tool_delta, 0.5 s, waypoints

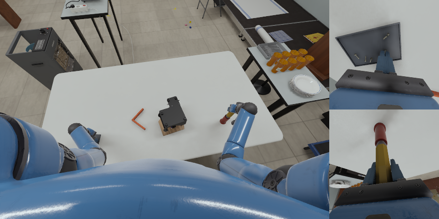R 461 810 419, 13 89 44, -96 0 28, 36. L -500 961 250, 5 100 -2, 41 0 91, 2. Base. Camera 977, 0 89 46, 100 0 0

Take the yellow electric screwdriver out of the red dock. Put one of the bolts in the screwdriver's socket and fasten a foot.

R480499459500500500490 L488509470500493486498 B500500500
